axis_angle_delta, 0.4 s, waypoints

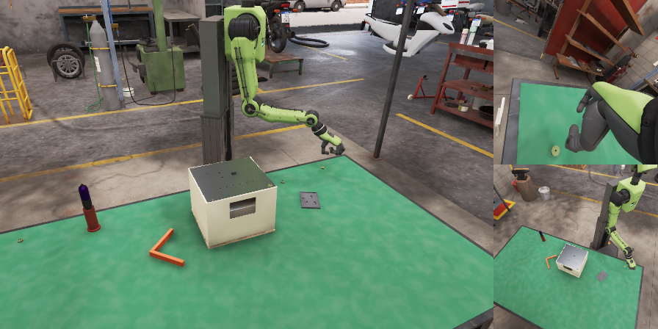R 523 -167 75, 7 0 -100, 100 -4 7, 16, tips 17 25 106, 17 69 108, 7 43 74, -10 40 66. Base. Camera 472 -1672 846, -21 84 -49, 97 25 1

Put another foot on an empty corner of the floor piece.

position: -1.4 -3.6 0.1; rotation: -0.05 -0.03 -1.00 4.4; gripper: 1.7; thumb: 0.0 0.0 0.0; index: 0.0 0.0 0.0; middle: 0.0 0.0 0.0; ring: 0.0 0.0 0.0
base: 0.0 0.0 4.7
